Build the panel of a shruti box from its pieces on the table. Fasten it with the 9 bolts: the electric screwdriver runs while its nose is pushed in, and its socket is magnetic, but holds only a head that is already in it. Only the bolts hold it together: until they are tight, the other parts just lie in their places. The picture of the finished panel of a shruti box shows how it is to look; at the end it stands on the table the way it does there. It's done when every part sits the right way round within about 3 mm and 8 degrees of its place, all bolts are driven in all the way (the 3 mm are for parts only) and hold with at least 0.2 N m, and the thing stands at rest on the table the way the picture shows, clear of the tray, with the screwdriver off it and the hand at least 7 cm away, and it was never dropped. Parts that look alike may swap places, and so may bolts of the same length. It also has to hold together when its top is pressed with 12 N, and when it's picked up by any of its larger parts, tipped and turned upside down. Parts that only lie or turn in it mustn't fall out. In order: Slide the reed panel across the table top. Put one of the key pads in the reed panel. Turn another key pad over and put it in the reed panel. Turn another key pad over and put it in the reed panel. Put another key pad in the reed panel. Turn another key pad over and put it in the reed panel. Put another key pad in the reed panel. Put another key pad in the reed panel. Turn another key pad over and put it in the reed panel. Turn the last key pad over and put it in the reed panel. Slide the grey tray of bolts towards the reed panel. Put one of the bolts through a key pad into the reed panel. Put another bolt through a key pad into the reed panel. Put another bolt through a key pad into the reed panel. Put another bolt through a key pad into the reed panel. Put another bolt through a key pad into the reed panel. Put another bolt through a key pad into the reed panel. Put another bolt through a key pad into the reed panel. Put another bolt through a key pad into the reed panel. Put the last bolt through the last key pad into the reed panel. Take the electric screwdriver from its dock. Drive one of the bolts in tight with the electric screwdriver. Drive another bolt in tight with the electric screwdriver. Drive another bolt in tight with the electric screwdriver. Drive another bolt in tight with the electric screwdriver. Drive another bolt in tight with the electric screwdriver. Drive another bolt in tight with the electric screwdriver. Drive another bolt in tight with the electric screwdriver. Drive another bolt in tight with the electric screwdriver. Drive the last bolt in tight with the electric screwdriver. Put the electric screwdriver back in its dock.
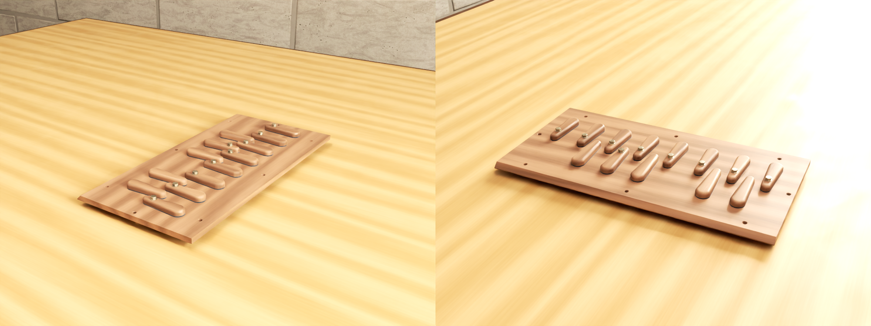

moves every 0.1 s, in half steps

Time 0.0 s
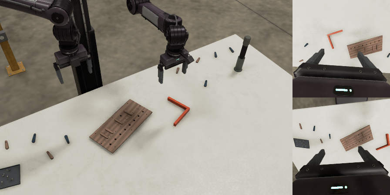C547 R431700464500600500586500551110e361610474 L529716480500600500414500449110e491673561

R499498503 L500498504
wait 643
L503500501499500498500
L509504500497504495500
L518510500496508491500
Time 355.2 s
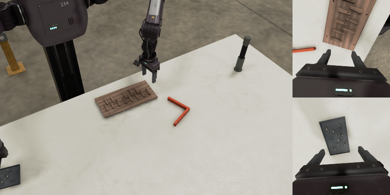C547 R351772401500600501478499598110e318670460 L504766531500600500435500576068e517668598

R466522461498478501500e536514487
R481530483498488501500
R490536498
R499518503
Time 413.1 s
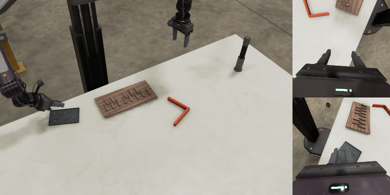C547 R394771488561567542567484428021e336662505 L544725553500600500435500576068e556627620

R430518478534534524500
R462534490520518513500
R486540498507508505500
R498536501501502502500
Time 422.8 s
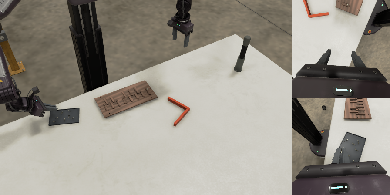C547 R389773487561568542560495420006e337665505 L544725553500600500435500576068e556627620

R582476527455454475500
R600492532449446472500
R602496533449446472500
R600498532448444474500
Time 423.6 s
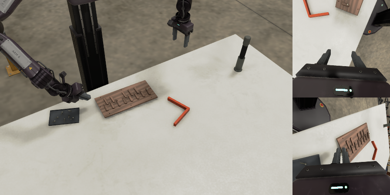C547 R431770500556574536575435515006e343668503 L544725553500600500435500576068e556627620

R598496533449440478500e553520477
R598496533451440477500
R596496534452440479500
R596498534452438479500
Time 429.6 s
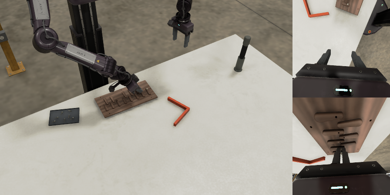C547 R493778520549583527454498589006e396680498 L544726553499600500435500576068e556627620

hold
hold
hold
R497500499
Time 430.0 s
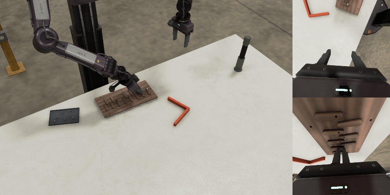C547 R493778520548583527454498589006e396680498 L544726554500600500435500576068e556627620

R497500499
hold
hold
hold
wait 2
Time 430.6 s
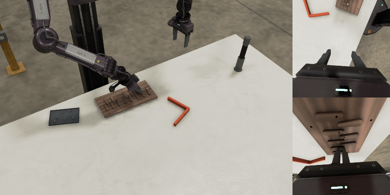C547 R493778520549583527454498589006e396680498 L544726554500600500435500576068e556627620

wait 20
R496498500498500501500
hold
R494498501
hold
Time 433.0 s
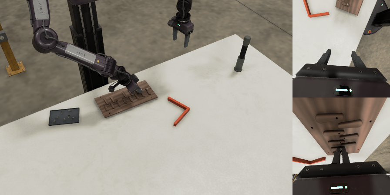C547 R493778520548584527454498589006e396679497 L544726553500600500435500576068e556627620

hold
R498500501
hold
hold
R498502501
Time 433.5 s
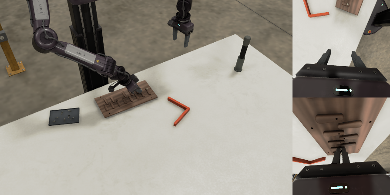C547 R493778520548583527454498589006e396679497 L544726554500600500435500576068e556627620

R498504501
R498504501
hold
R498502501
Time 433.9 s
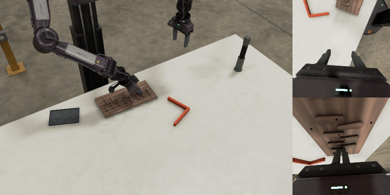C547 R493779520548583527454498589006e396680498 L544726553500600500435500576068e556627620

hold
R496500500
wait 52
R496500500500500500514
R496500500500500500506
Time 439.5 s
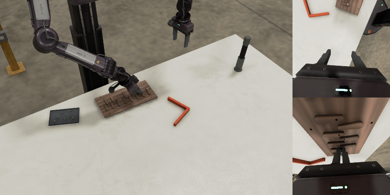C547 R493780520549583527454498589006e396680498 L544726554500600500435500576068e556627620

hold
hold
hold
hold
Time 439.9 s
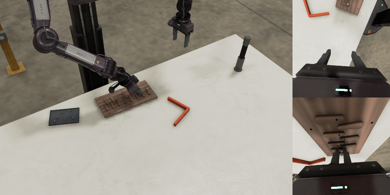C547 R493780520549583527454498589012e396680498 L544726554499600500435500576068e556627620

R496496500
R496482500
R492464497499500503500
R477444493497500508500
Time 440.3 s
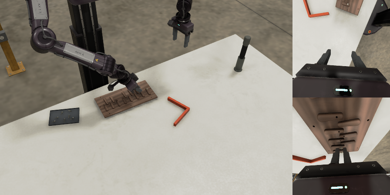C547 R491774519547584526454498589012e394679496 L544726553500600500435500576068e556627620

R453440485495502513500
R424466472493502523500
R399496462491502531500e475468476
R391506459490504534500
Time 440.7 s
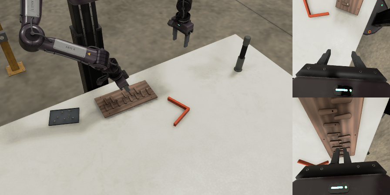C547 R477769513534592521456495590012e386671490 L544725554500600500435500576068e556627620

R389508458490504534500
R390508460490504534500
R391508459488504535500e488478488
R389506458488504535500
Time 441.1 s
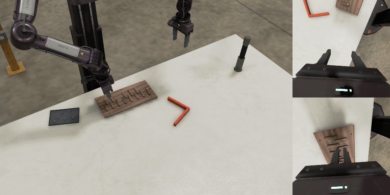C547 R450770503506599511462493592012e381666487 L544726553500600500435500576068e556626620

R390506456487504533500
R389506458487504533500
R391502459487504533500
R391502457485506534500e497488495
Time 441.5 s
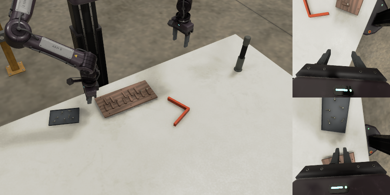C547 R426771493482598501467493594012e376664486 L544726553500600500435500576068e556626620

R391502459485506534500
R390504460485504534500
R391504462484504532500e505492496
R392502461483504530500e512488492
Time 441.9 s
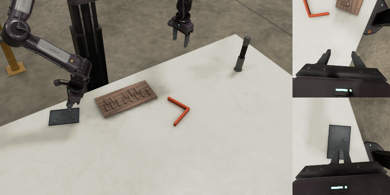C547 R402772484458590491472496596012e375662485 L544726553500600500435500576068e556626620

R401504461484502528500
R427518473488502521500
R455532484494502514500
R480536494496500506500
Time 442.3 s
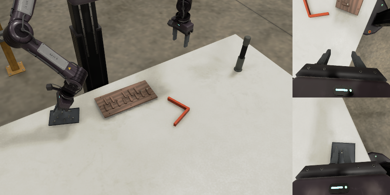C547 R388777478446583485473500596012e377663486 L544725553500600500435500576068e556627620

R494532501
R499518503
R501504502500500500500
hold
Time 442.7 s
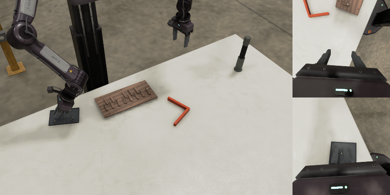C547 R388781478445582485473500596012e379666487 L544726553500600500435500576068e556627620

hold
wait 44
R498502501
R498506501500498500500
R499508503500496500500
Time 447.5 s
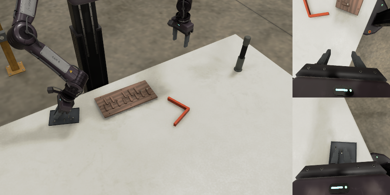C547 R388781478445582485473500596012e379667487 L544726553500600500435500576068e556627620

R501510502499496498500
R500512500499496498500
R498510501502496499500
R498506501
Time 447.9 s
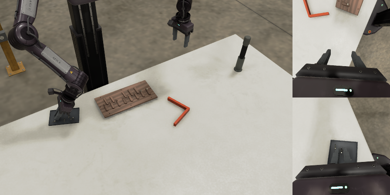C547 R388784478446583483470500595012e380668488 L544725553500600500435500576068e556627620

hold
hold
R498504501499498498488
hold
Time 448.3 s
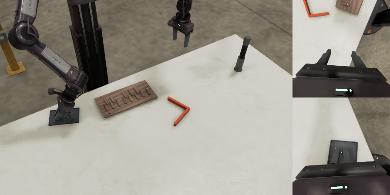C547 R388784478446583483469500595012e380668488 L544726554500600500435500576068e556627620

hold
hold
hold
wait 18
R498496501
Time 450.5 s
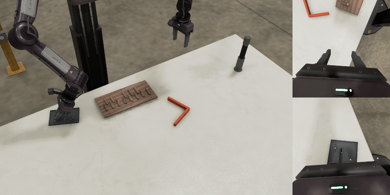C547 R388784478447583482468500595006e380668488 L544726554500600500435500576068e556627620

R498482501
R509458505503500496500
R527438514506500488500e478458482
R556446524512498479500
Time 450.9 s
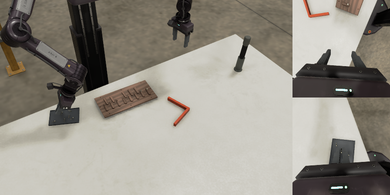C547 R393774480453587485468499595006e376662485 L544725553500600500435500576068e556627620

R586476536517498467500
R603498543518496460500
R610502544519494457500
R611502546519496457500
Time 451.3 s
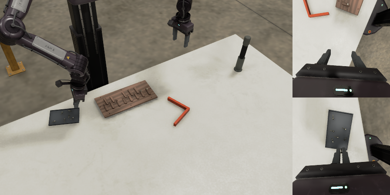C547 R416773489480598497464496593006e371659485 L544726553500600500435500576068e556626620

R610500544519496456500e494502501
R612500544518494454500
R614498543518494454500
R614498543518496454500
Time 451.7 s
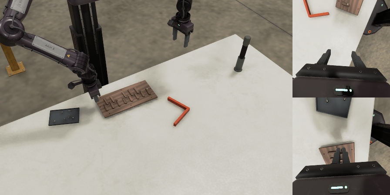C547 R441772499513599511459496591006e370661486 L544725553500600500435500576068e556627620

R611496542516496455500
R611494542516496455500e514524511
R609494543515496453500
R609494543513496454500
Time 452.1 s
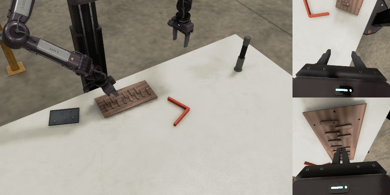C547 R466771508545586523455499589006e373667488 L544726553500600500435500576068e556626620

R608494544513496454500
R592500540511496459500
R568514530508498470500e535538523
R542526518504500480500
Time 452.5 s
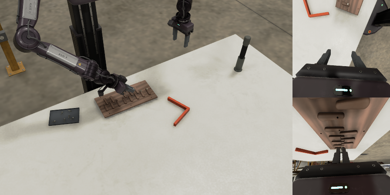C547 R485773516565570530453505588006e379676493 L544726554500600500435500576068e556627620

R517532507502500490500
R501524502
R496510502
hold
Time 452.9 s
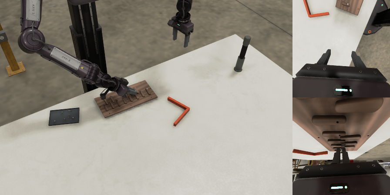C547 R486777516567568531454506588006e382679496 L544726553500600500435500576068e556627620

hold
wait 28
R498500501
R498504501
R498504501503500501500
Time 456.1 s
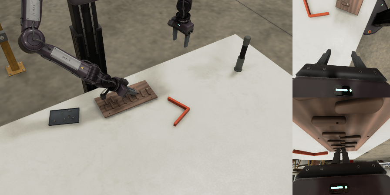C547 R486778516566568531454506588006e383679496 L544726553500600500435500576068e556627620

R498504501
hold
R496502502
hold
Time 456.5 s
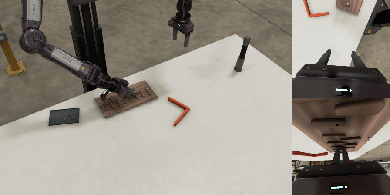C547 R486779516566568531454504589006e383680497 L544726553500600500435500576068e556627620

R496500502
R498500501
R498502501
hold
R498504501
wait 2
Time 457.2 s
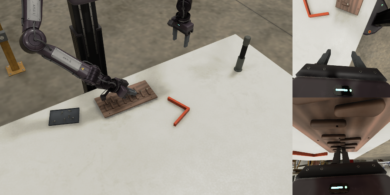C547 R486779516566568532454504589006e383680497 L544726554500600500435500576068e556627620

hold
hold
hold
hold
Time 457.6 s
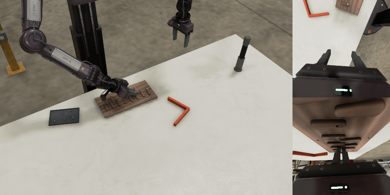C547 R486779516567568532454504589006e383680497 L544726554500600500435500576068e556627620

hold
hold
hold
hold
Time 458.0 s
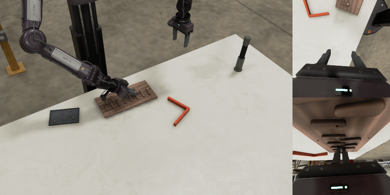C547 R486779516567568532454504589006e383680497 L544726554500600500435500576068e556627620

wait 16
R496502500
R494498501
R492496502
hold
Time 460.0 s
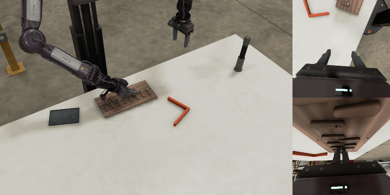C547 R485778516566568531454504589006e383680497 L544726553499600500435500576068e556627620

hold
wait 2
R497500499
R497502499
R498502501
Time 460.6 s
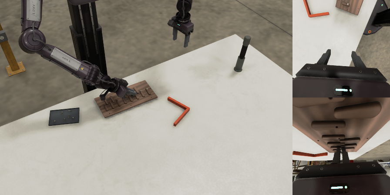C547 R485779516566568531454504589006e383680497 L544726554500600500435500576068e556627620

hold
R496502502
R496504502
hold
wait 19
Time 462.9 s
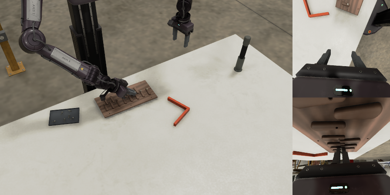C547 R485779516567568531454504589006e383680497 L544726554500600500435500576068e556627620

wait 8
R497502504
R499498503
R499496503
hold
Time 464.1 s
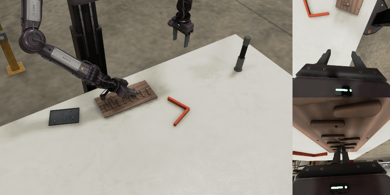C547 R485779516566568531454504589006e383680497 L544726553499600500435500576068e556627620

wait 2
R498500501
hold
R498500501
R499500503
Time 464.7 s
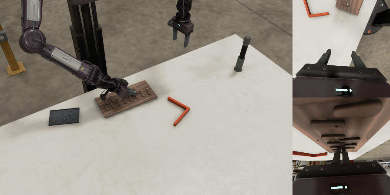C547 R486779516566568531454504589006e383680497 L544726553500600500435500576068e556627620

hold
R496500502
R495500503
R494500501
